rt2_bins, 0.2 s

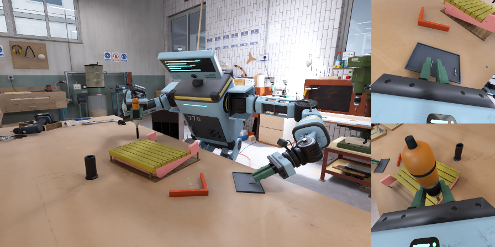R 546 -115 951, 59 58 -57, 70 -72 -1, 35. L 512 498 792, 50 -70 -50, -81 -58 0, 13. Base. Camera 1240 719 1153, -78 -59 -22, -60 80 0

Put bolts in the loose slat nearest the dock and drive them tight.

0 128 128 126 128 128 128 255 128 128 128 128 128 128 225 128 128 128
